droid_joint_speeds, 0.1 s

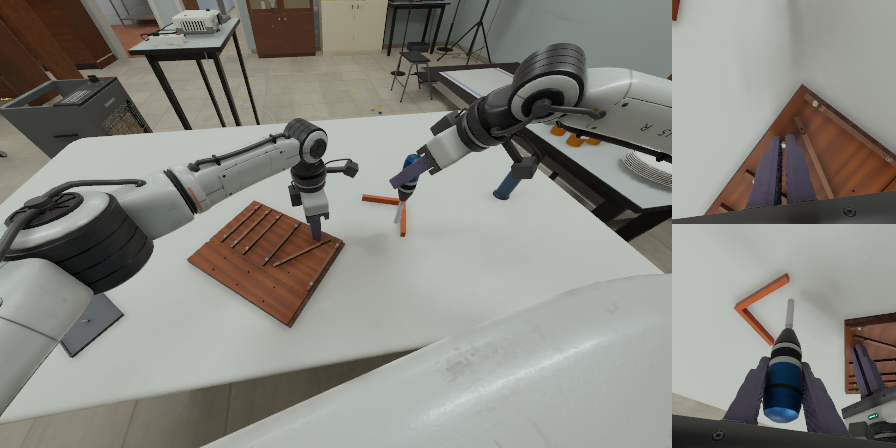R joints 97 83 -88 129 -99 68 -151, 461 -299 186, 52 18 -84, -33 94 0, 37. L joints 82 -11 -90 53 83 -86 150, 496 -99 34, 1 0 -100, -100 8 -1, 6. Torso joints 292. Base. Head -20 50. Camera 142 -26 497, 60 -22 -77, -34 -94 0

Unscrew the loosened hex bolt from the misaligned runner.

[0.01, -0.01, 0.01, -0.01, 0.01, 0.01, 0.00, 0.79, 0.00, -0.04, 0.02, -0.10, 0.03, -0.04, 0.02, 0.84, -0.005, 0.000, 0.000, 0.00, 0.00, 0.00]
